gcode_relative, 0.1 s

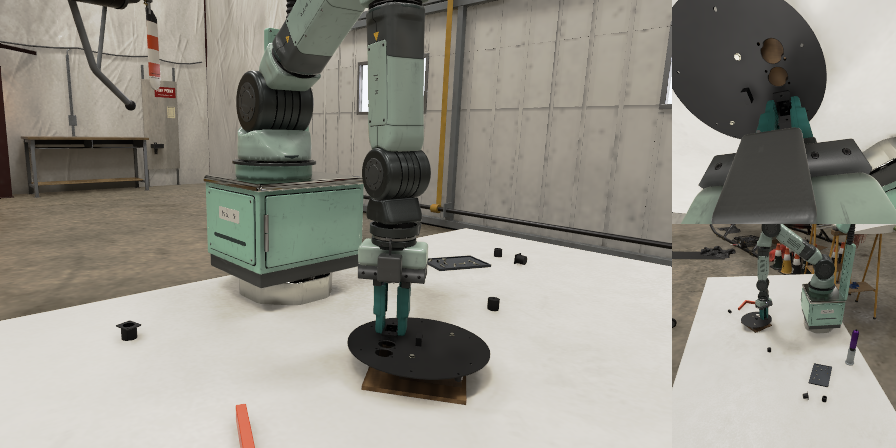R 349 -58 811, 0 2 -100, -82 -57 -1, 21. Camera 806 -572 1091, -74 65 -19, 66 75 2

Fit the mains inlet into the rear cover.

G91 G1 X-0.1 Y-0.1 Z-1.6 A0.0 B0.0 C0.0 S0.3
